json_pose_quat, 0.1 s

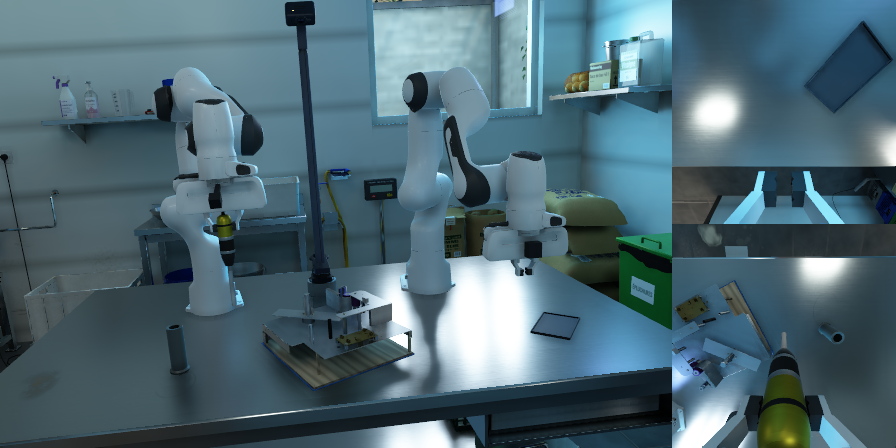R 497 -239 356, 7 1 -100, 0 -100 -1, 35. L 522 470 190, 0 0 -100, 0 100 0, 12. Camera 1630 -83 572, -98 9 -20, 10 99 -6
{"right": {"position": [0.497, -0.239, 0.356], "rotation": [0.007, -0.999, 0.001, -0.035], "gripper": 0.035}, "left": {"position": [0.522, 0.470, 0.190], "rotation": [0.000, -0.002, -1.000, 0.001], "gripper": 0.012}}

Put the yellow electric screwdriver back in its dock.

{"right": {"position": [0.488, -0.294, 0.352], "rotation": [0.006, -0.999, 0.002, -0.032], "gripper": 0.024}}
